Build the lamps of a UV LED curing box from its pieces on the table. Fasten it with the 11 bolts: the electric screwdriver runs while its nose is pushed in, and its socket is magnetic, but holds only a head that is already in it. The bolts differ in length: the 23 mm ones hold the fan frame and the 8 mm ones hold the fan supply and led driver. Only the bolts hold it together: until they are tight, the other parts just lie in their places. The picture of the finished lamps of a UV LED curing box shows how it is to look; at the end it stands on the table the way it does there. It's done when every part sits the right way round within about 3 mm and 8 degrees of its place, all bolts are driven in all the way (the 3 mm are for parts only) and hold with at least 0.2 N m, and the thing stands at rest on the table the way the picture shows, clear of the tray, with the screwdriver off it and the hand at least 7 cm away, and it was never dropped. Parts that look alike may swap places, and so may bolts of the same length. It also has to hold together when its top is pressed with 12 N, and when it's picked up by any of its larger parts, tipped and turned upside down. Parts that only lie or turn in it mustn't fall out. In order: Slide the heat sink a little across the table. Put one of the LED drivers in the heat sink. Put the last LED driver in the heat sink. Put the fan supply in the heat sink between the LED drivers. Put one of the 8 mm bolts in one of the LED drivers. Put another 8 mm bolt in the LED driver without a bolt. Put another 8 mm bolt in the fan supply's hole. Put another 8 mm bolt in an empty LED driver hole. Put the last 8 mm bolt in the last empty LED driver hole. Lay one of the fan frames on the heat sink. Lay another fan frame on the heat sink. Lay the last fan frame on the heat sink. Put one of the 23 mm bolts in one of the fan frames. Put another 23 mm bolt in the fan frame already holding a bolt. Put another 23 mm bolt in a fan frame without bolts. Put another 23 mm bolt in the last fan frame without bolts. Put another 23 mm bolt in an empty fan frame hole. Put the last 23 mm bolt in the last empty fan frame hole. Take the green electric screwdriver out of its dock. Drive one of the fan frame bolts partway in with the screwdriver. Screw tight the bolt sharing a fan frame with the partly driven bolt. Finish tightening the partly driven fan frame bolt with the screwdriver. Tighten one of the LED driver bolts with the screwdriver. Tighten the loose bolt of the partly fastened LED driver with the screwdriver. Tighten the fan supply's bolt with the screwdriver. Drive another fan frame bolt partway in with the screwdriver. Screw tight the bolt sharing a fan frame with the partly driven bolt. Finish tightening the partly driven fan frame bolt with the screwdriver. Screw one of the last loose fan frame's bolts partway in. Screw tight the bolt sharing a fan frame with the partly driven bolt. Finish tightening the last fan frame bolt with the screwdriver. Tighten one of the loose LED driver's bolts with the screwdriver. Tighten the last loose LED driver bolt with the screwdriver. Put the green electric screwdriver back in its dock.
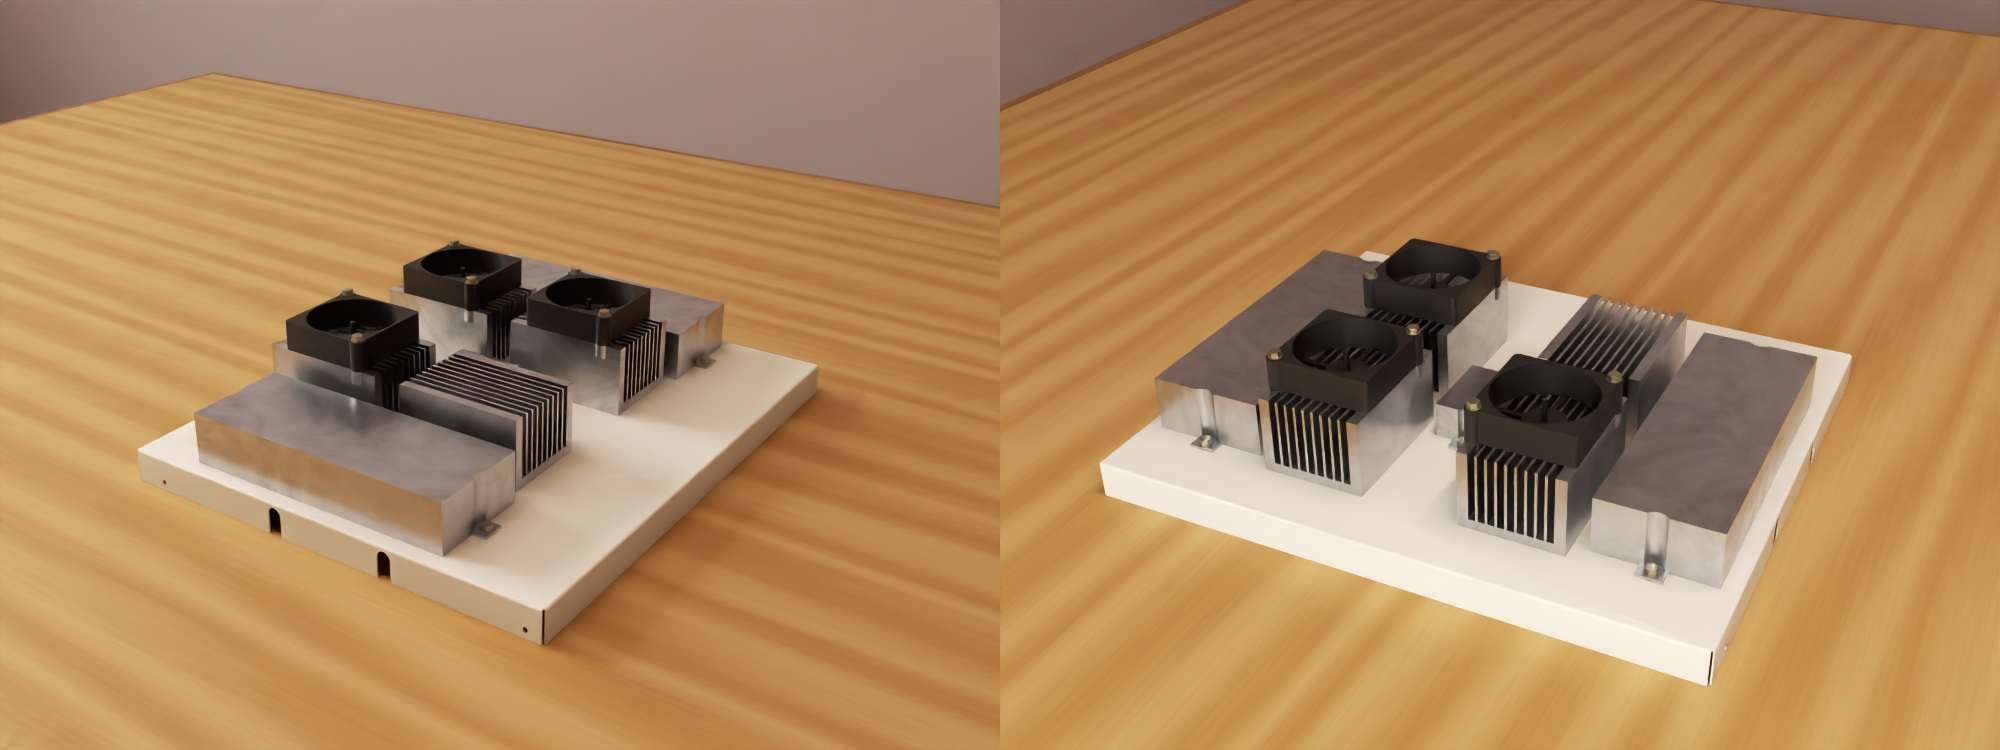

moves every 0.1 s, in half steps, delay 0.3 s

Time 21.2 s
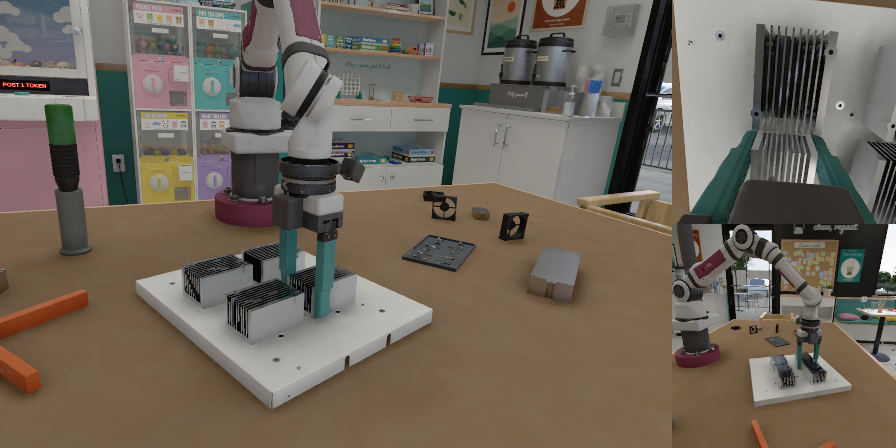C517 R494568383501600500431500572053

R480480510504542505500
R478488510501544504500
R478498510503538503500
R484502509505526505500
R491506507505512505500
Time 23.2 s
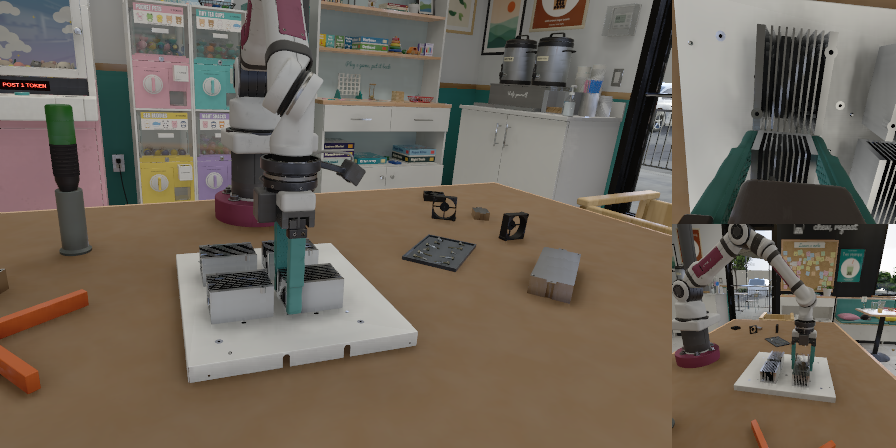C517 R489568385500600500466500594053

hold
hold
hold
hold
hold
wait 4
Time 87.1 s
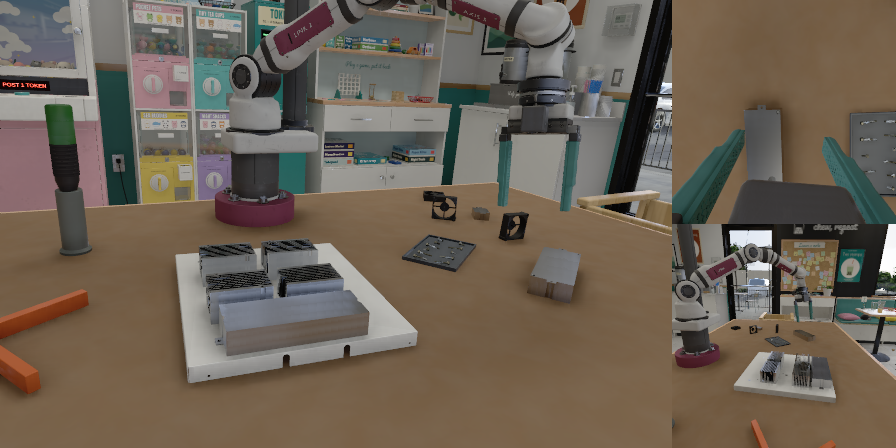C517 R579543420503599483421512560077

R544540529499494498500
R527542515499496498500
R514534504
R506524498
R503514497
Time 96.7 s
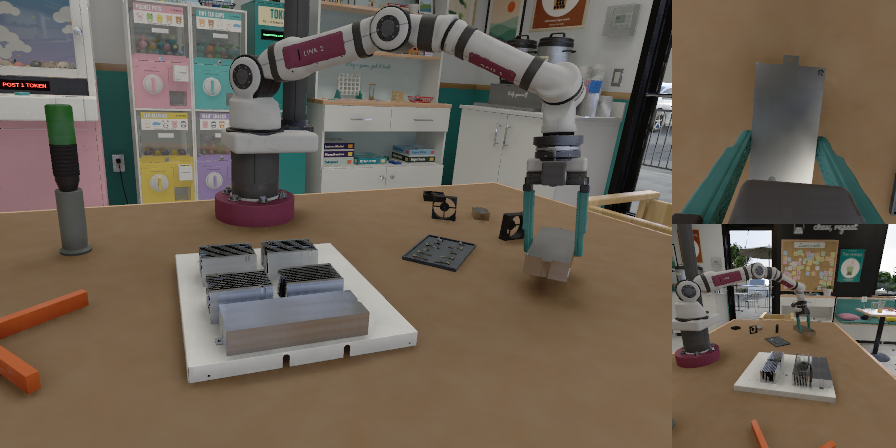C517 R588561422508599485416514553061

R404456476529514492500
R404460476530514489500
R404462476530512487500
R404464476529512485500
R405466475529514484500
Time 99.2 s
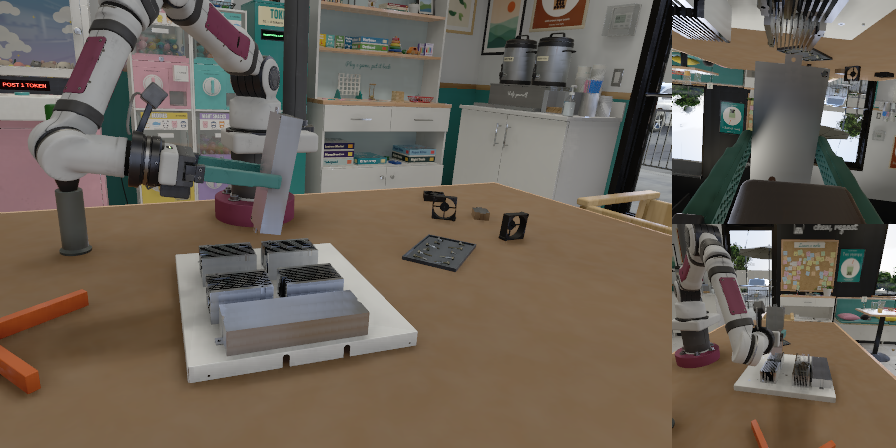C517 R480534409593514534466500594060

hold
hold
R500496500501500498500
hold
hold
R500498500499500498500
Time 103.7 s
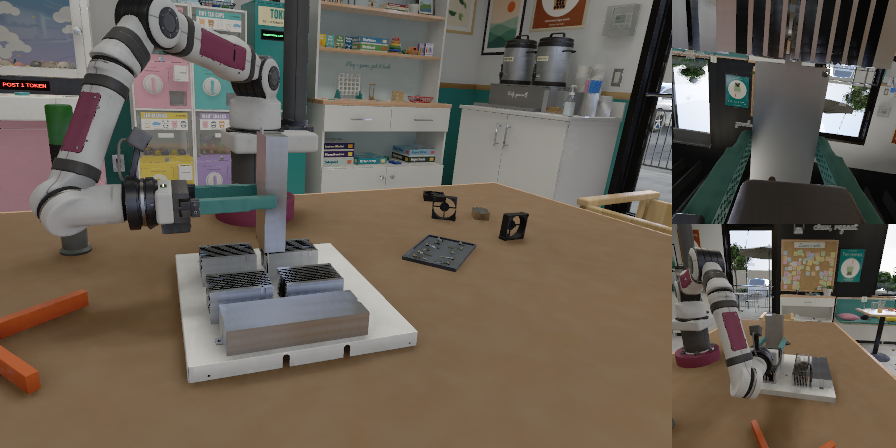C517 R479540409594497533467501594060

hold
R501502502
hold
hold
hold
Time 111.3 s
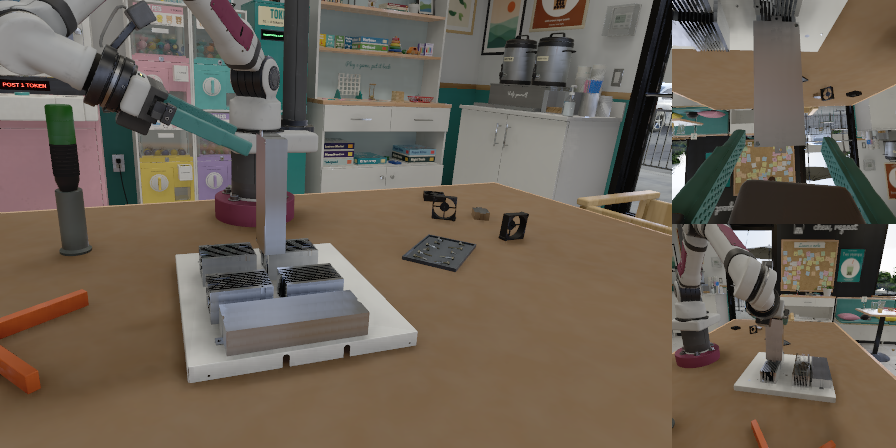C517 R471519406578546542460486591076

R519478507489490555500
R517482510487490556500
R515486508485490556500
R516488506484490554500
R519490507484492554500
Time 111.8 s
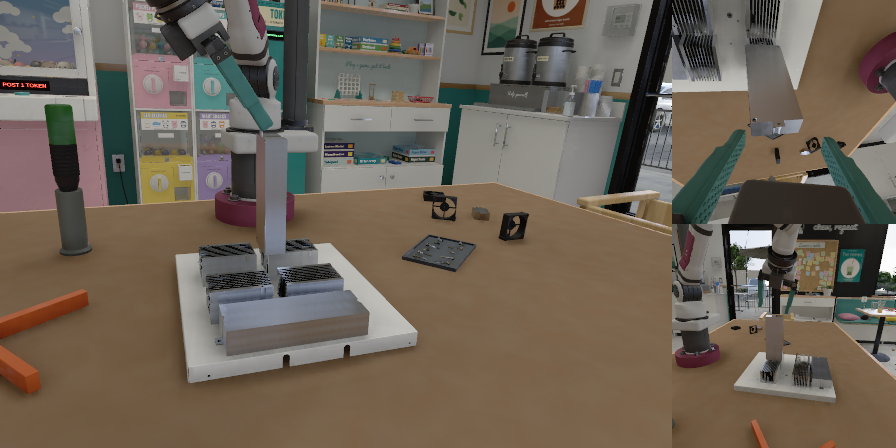C517 R477512408536584541461473588076

R519494507482492555500
R518500505480490554500
R518502503480490554500
R518504505477490552500
R519506507477490552500
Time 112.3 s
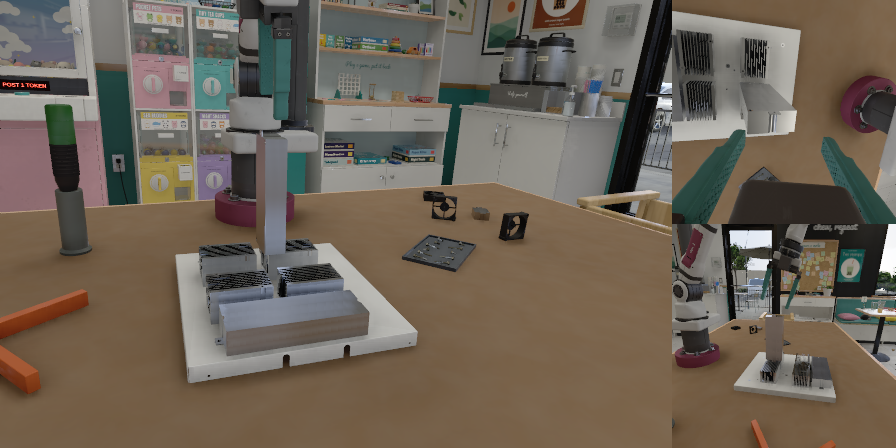C517 R481510410492595530468469590076

R517510508477490552500
R518514505476490553500
R518516505473490551500
R519520507473490549500
R521524509473490549500
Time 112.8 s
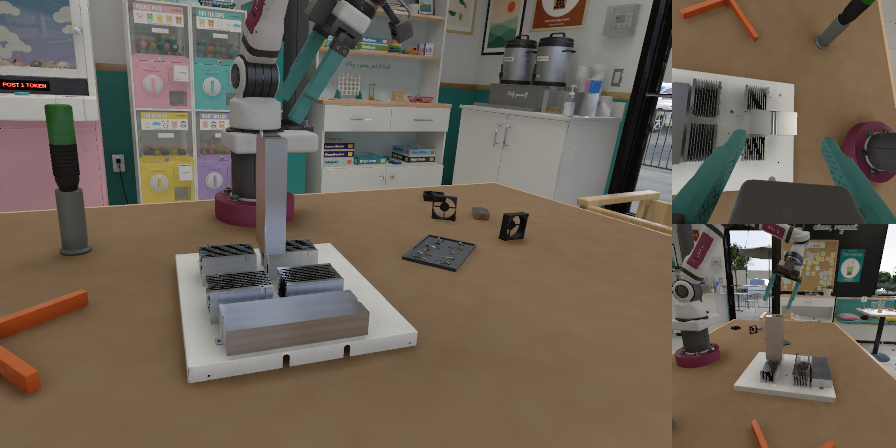C517 R486512411446584509474473593076

R523530508473488549500
R521536507472488548500
R518542503471488546500
R516546504471488544500
R513546502474488539500
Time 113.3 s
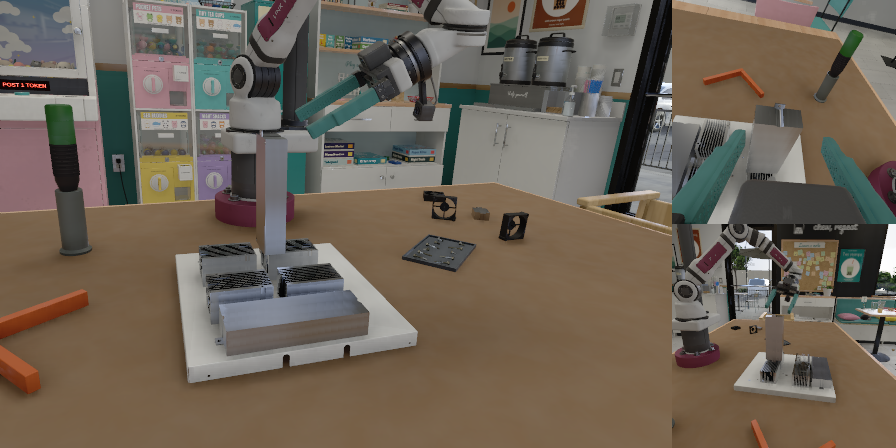C517 R492519413413546483474487596076

R504544501478490533500
R497540497484492525500
R488534493490494515500
R481524493494496508500
R479516493
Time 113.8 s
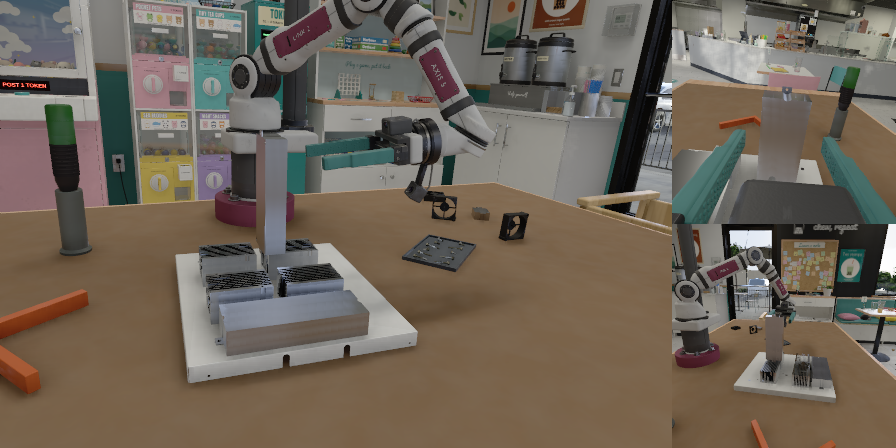C517 R494529414406510469468498595076

R484510494500500500500
hold
hold
hold
hold
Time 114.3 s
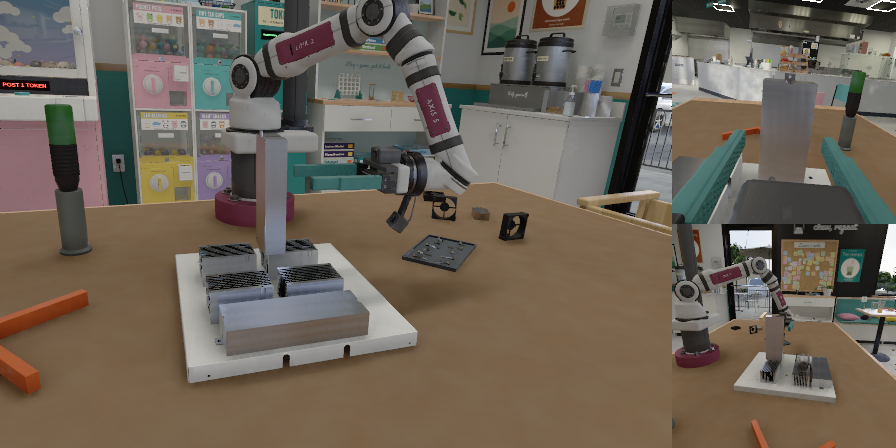C517 R490536412406500466466500594076

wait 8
R491504498
R480508495
R470512490
R467516487
R471516487
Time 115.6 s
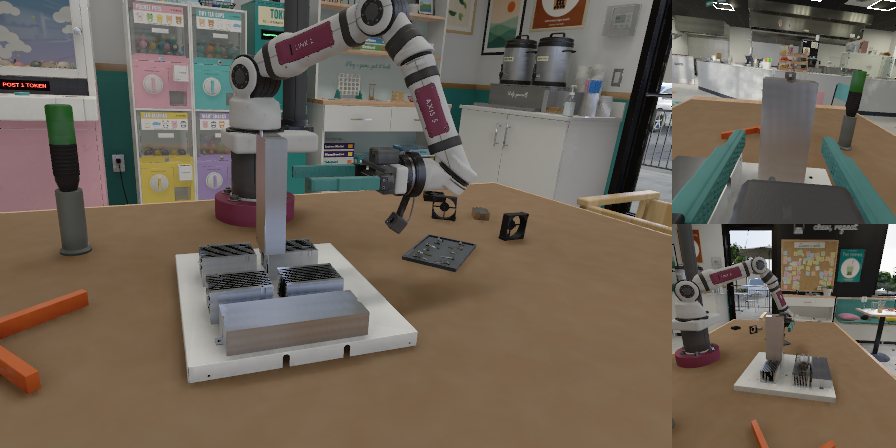C517 R489536412406501466466500594076

R481512491
R489506497
R492504500
R494502500
hold
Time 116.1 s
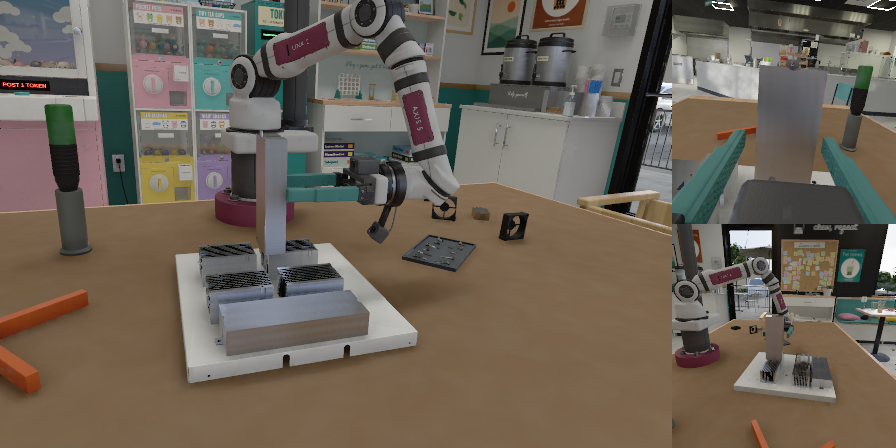C517 R482539409406501466466500594076

R498500499
hold
R498500501
hold
hold
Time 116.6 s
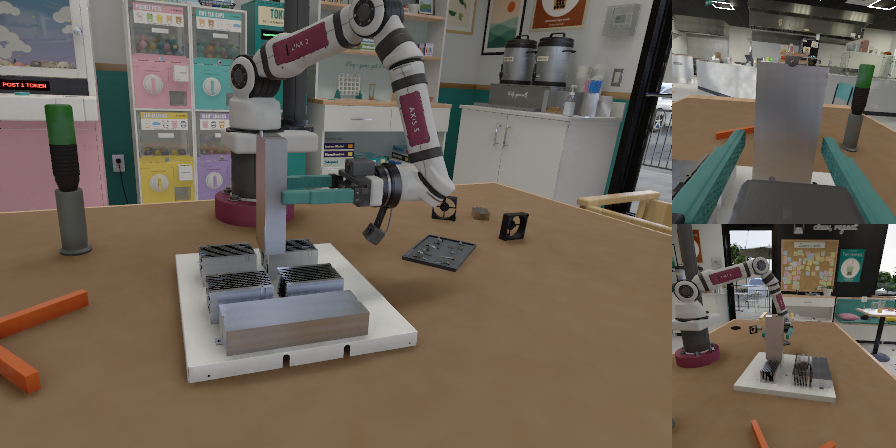C517 R481540409406501466466500594076

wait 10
R500498500
hold
R498498501
hold
hold
hold
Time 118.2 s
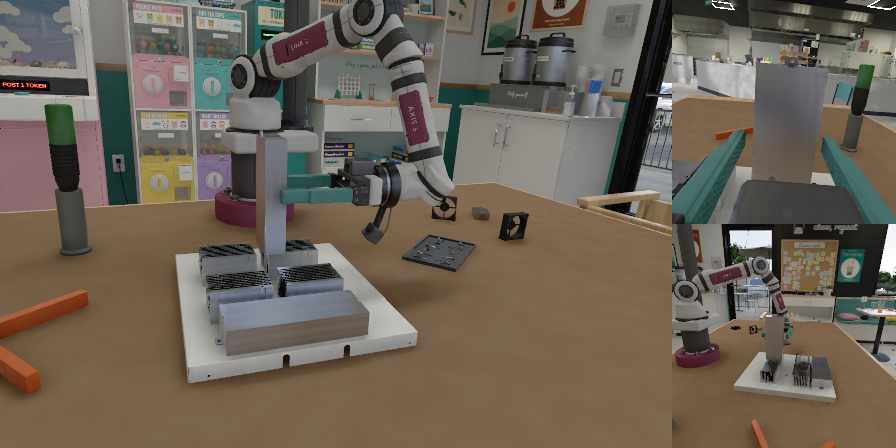C517 R480539409406501466466500594076

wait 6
R500500500500500500460
R500500500500500500460
R500500500500500500460
R500500500500500500460
R500500500500500500490
R500500500500500500490
R500500500500500500490
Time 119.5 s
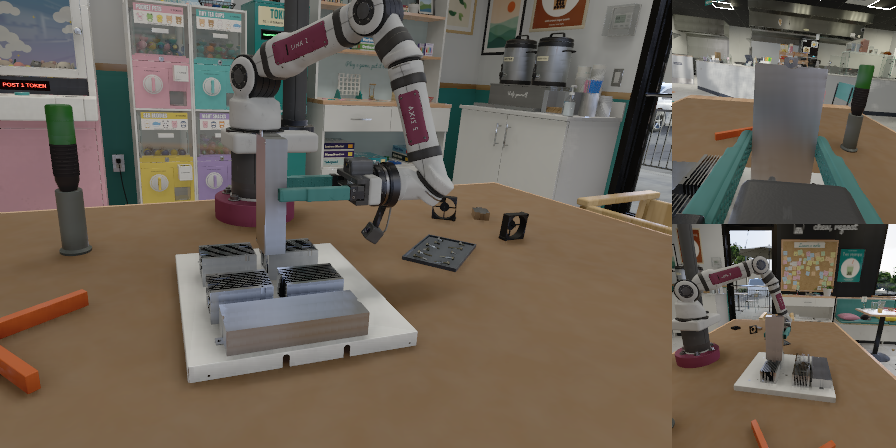C517 R480539409406501466466500594059

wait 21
R499494498
R499480498
R497468503502502499500
R494464514504502493500
R488472524506502484500
R480484533511504474500
R476494538517506466500
R477504542519506457500
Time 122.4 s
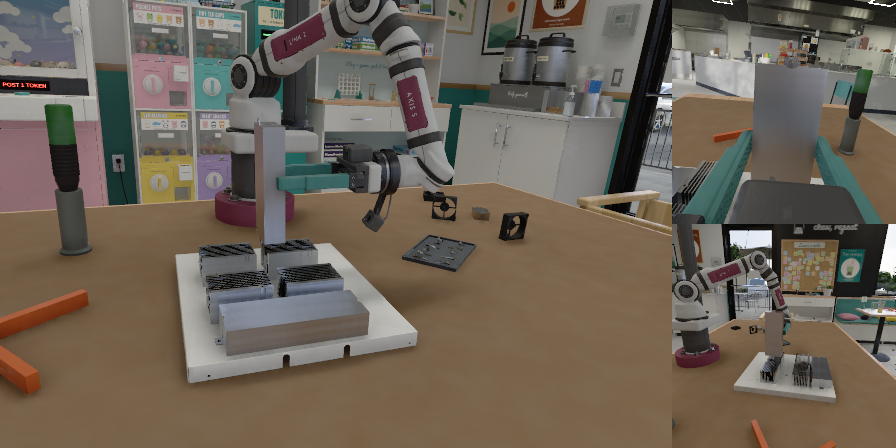C517 R479535410406505466466499594059

R481510541520504453500
R481516537522504452500
R484518532521504450500
R487518527519504451500
R490518522517504451500
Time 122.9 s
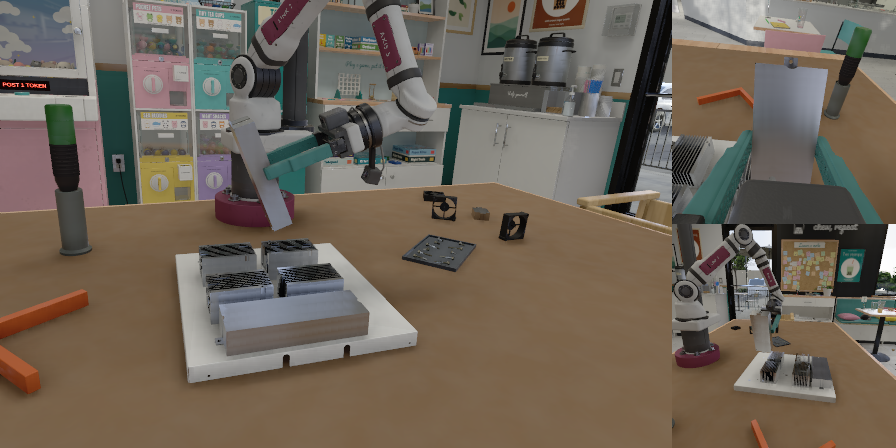C517 R474535420413542472468496595059

R492520517517504451500
R495522510517502449500
R497524505515500450500
R499526498513500451500
R500528492512500453500
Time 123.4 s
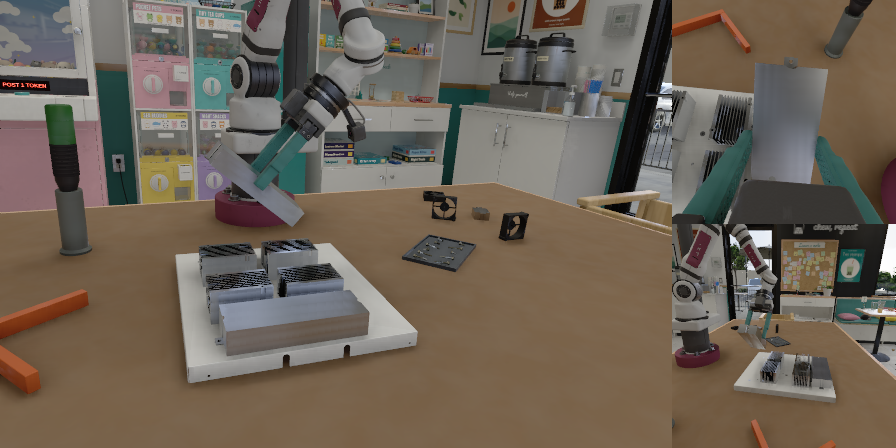C517 R471541427446583487468494595059

R501528487510502455500
R502530485508500462500
R501530483506500471500
R499532488503500480500
R498530494501500489500
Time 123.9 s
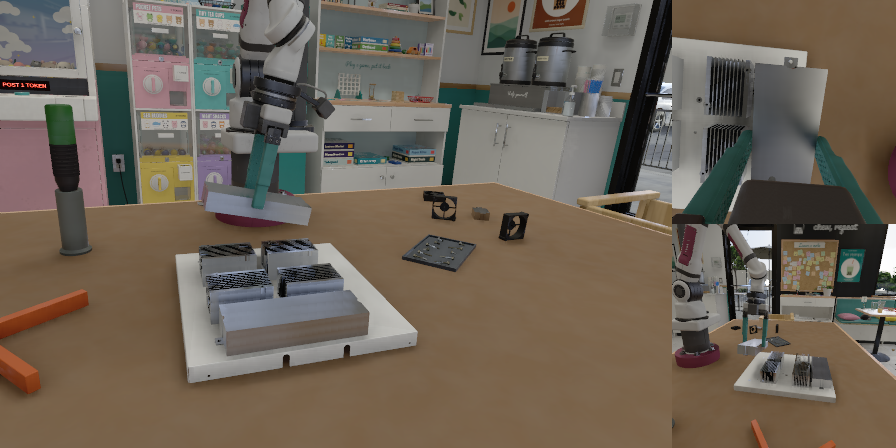C517 R471549426484599497467498594059

R499522498
R502512499
hold
R500498500
hold
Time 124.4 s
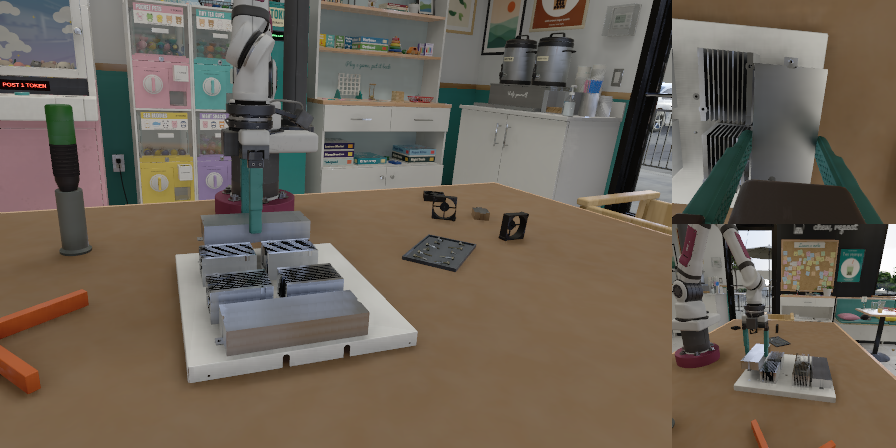C517 R471557423501600499466501594059

hold
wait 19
R501498502501502504500
R499500502502502506500
R499502502
hold
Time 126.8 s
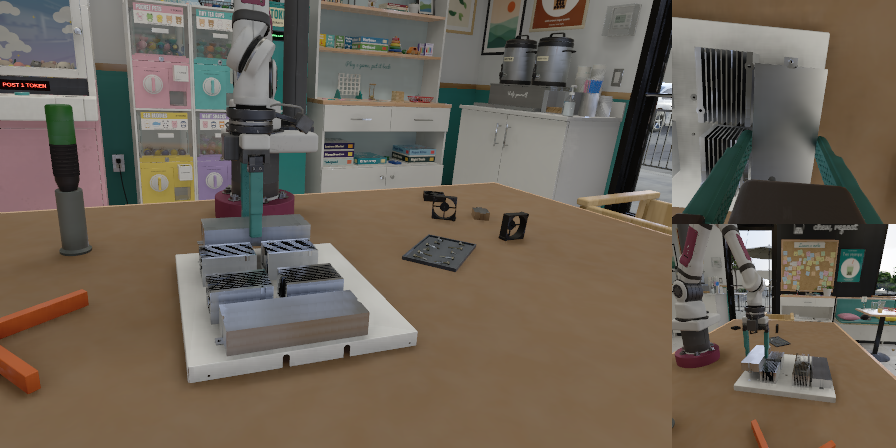C517 R471558423500600500466501594059

R501500502
hold
R500500500
R500500500
R500500500
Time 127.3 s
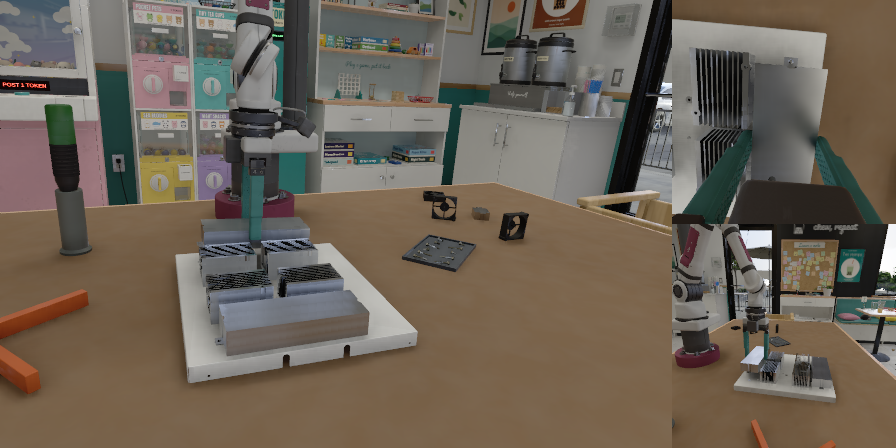C517 R471559423498600500467499594059

R501500502
R500502500
R500502500
R500504500
R500508500
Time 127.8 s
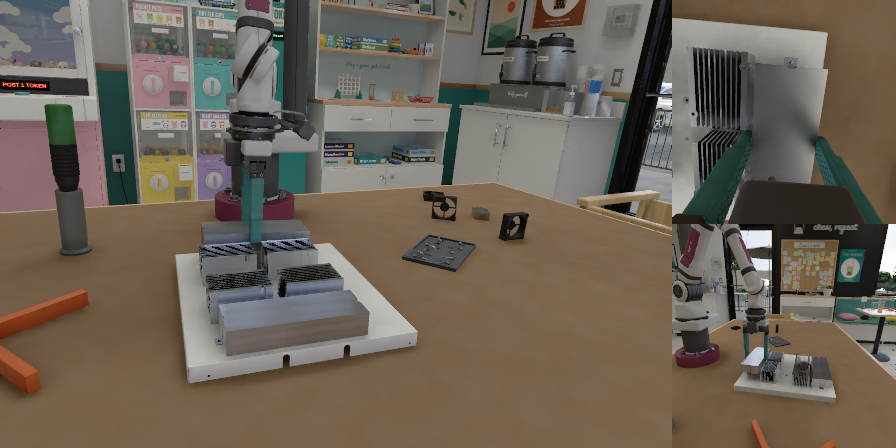C517 R471560423498600500467499594059

R500508500
R500506500
R498506501
R498504501
R500502500
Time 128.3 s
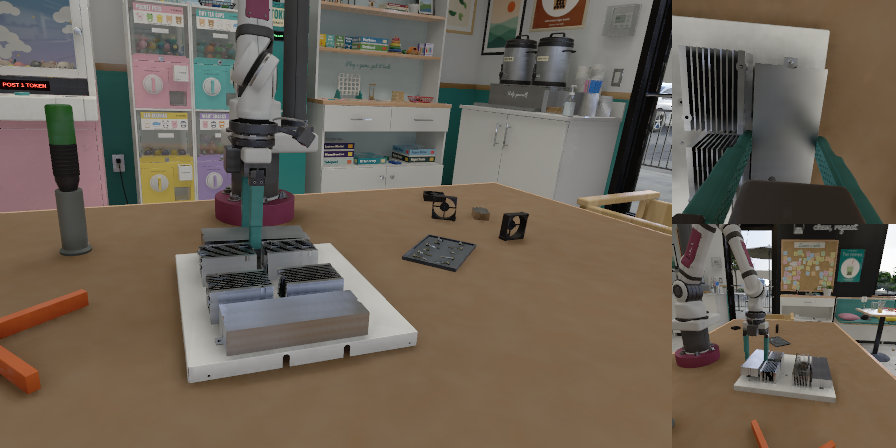C517 R471563423498600500467499594059

R500502500
hold
R500498500501500502500
R498498501
R498500499
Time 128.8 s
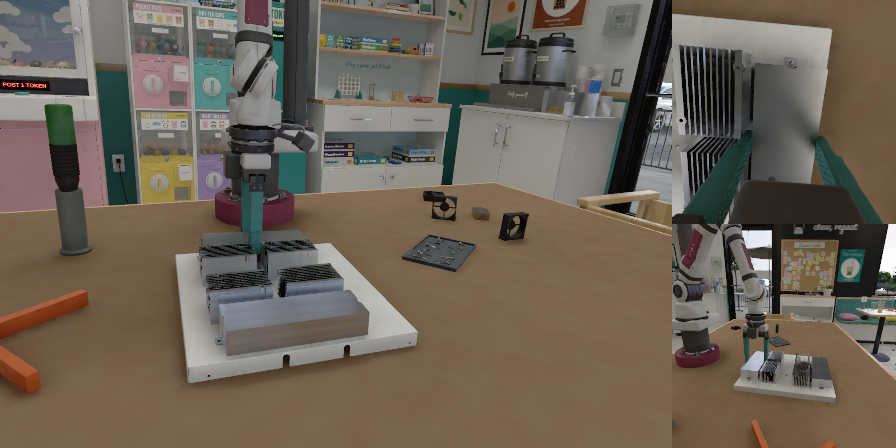C517 R471565423498600500467499594059

hold
R498500499
R498502501
hold
R498502501
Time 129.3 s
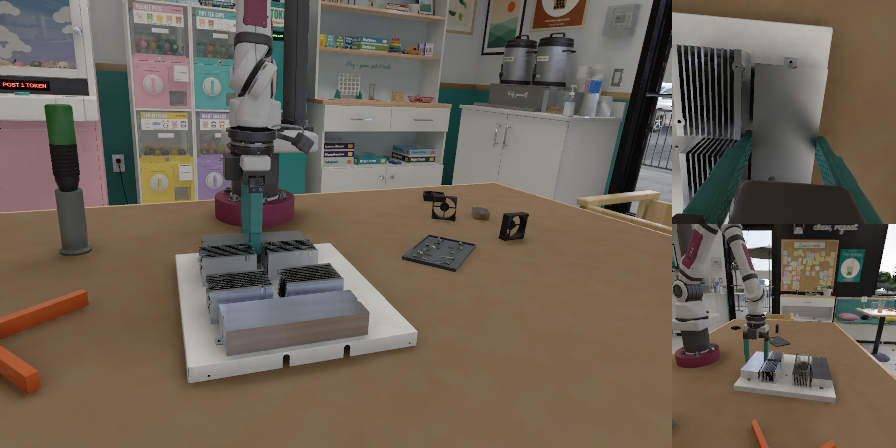C517 R471565423499600501467498595059

R500502500
hold
hold
hold
hold
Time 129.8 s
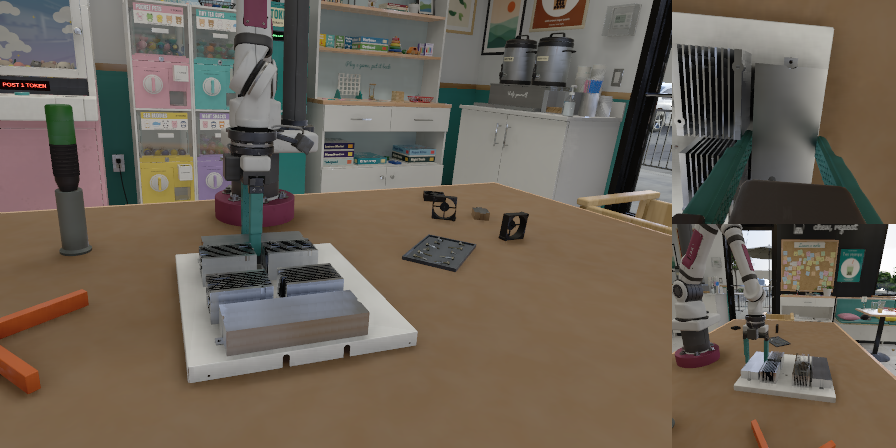C517 R471565423499600500467499594059

hold
hold
hold
hold
hold
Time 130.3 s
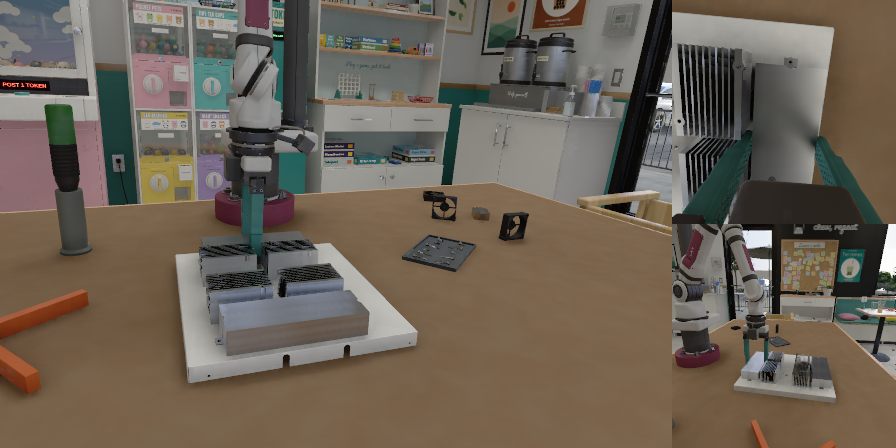C517 R471566423498600500467499594059

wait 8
R500502500
R501502502
hold
hold
R499502502
hold
R498502501
hold
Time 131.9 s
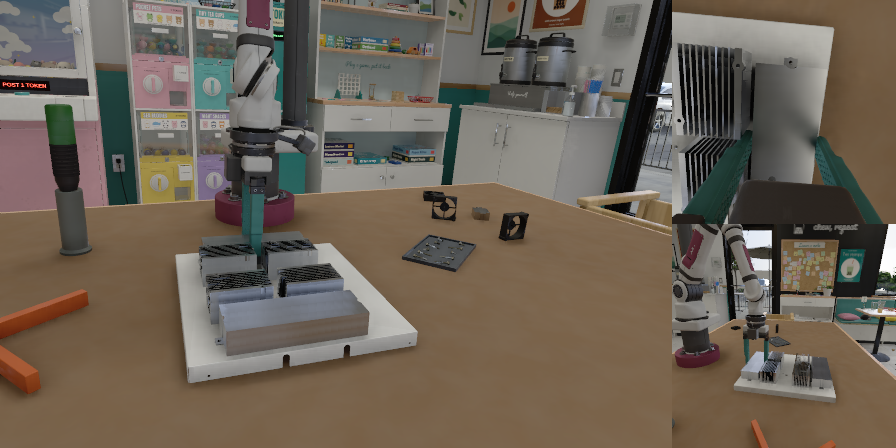C517 R471566423497600500467499594059

R500500500
hold
hold
R500502500
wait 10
R500500500
R500496500
R500492500
R500490500
R501490502
hold
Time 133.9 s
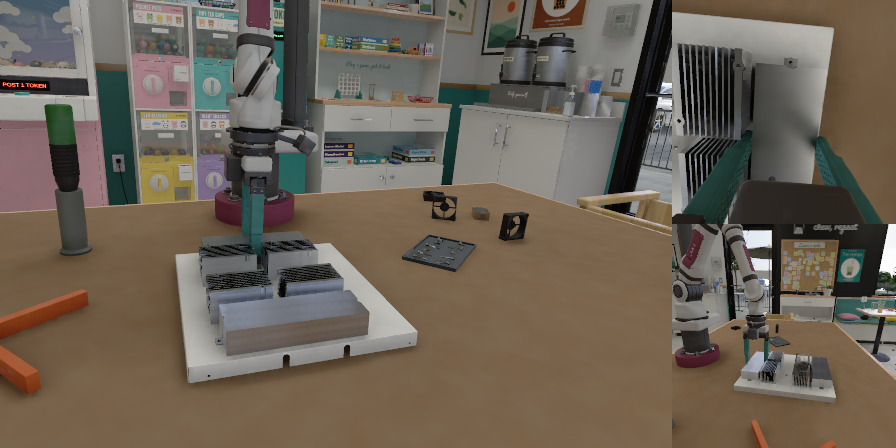C517 R471566423497600500467499594059

R500496500
R499496498
R499496498
R499496498
R498498499
R498500501
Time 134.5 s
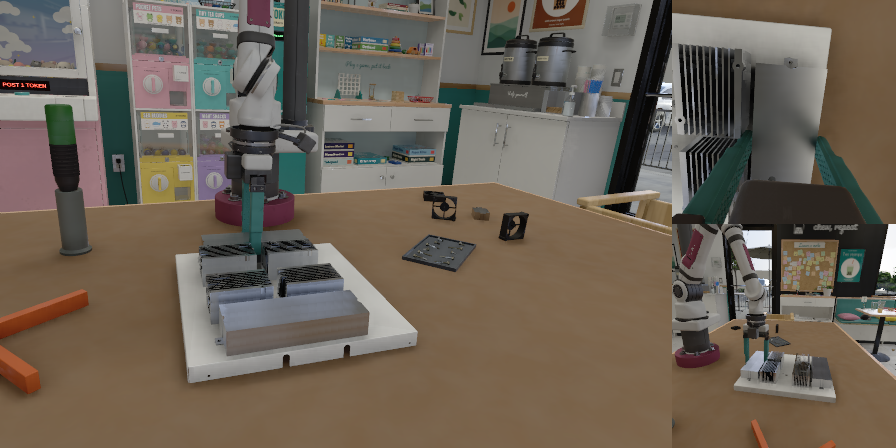C517 R471565423497600501467498594059

R500500500
R501500502
R500500500
R500500500
R500500500
R501502502
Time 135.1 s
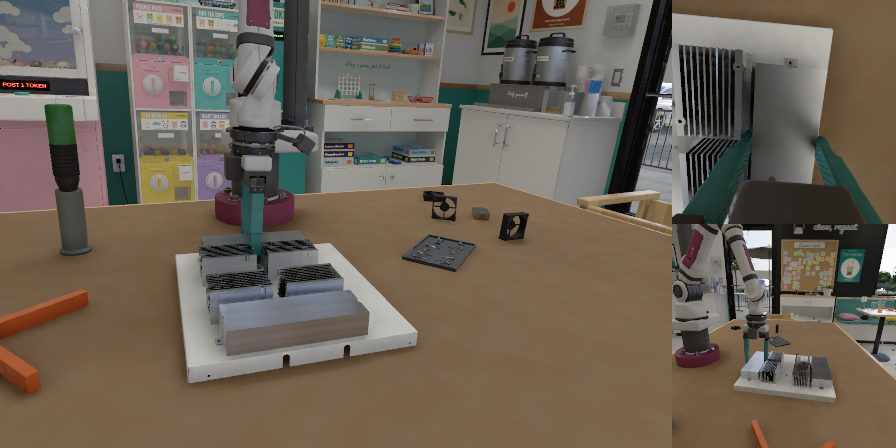C517 R471565423497600500467499594059

hold
R500502500
hold
hold
hold
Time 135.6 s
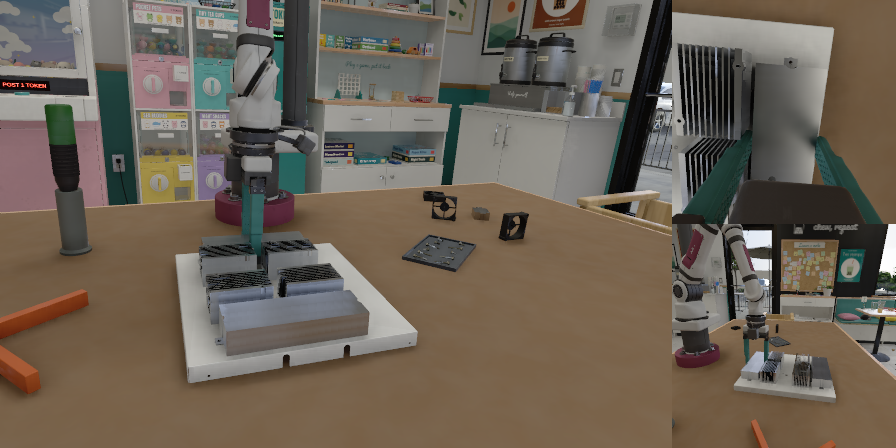C517 R471566423497600500467499594059

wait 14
R501502502
R499502502
hold
hold
hold
R500502500
hold
R501502502
R499502502
hold
R496502501
hold
hold
hold
hold
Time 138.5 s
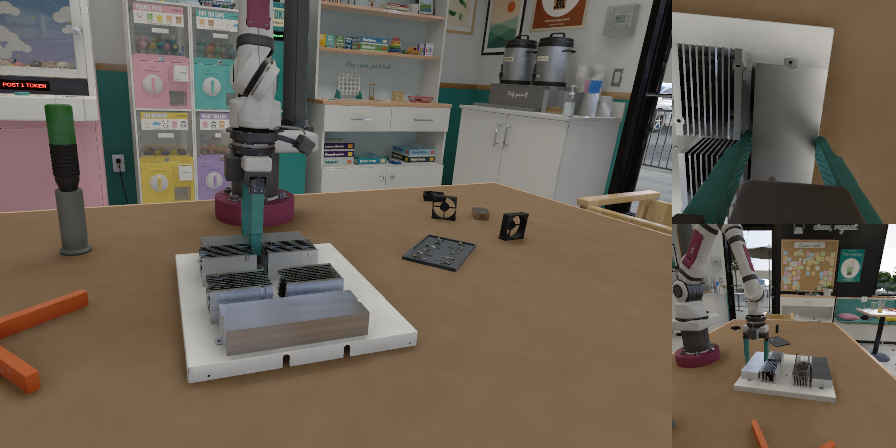C517 R471566423497600500467499594059

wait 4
R498500501
R498496501
R498494501
R498492501
hold
R496492501
hold
hold
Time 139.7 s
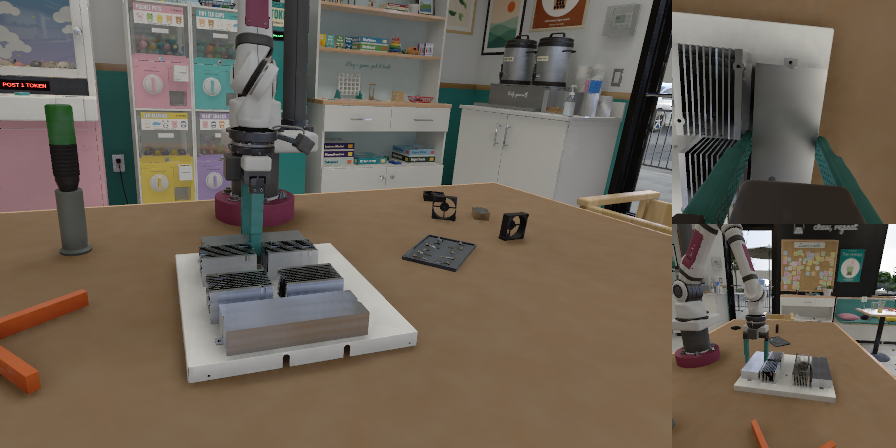C517 R471565423497600500467499594059

R498496501
hold
R498498501
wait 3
R498500501
hold
R500502500
hold
hold
R498502501
